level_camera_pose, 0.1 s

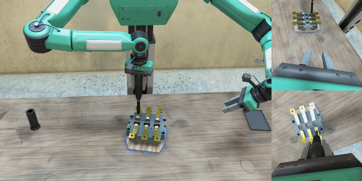R 12 624 873, -1 100 -1, -98 0 21, 35. L 372 655 772, -62 72 32, 45 -1 89, 36. Camera 864, 0 60 80, 100 0 0
R503656468499600499402500521035 L593664443438572532545499589036

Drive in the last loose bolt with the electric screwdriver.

R503657468500600499402500521000
